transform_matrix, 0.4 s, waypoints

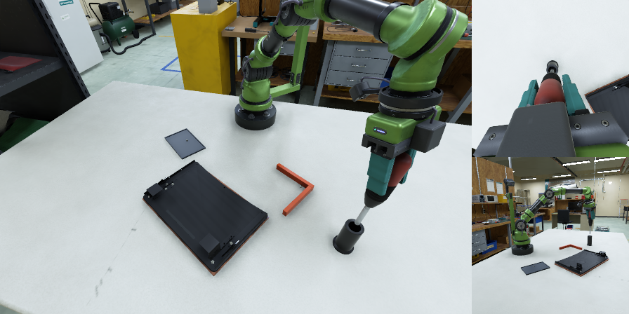R 574 -104 245, 24 0 -97, 0 -100 0, 41. Camera 678 -441 542, -65 33 -69, 47 88 -2
matrix: 0.971 0.000 0.239 0.574 0.000 -1.000 0.002 -0.104 0.239 -0.002 -0.971 0.245; gripper: 0.041

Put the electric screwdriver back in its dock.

matrix: 0.971 0.000 0.240 0.573 0.000 -1.000 0.002 -0.103 0.240 -0.002 -0.971 0.229; gripper: 0.031
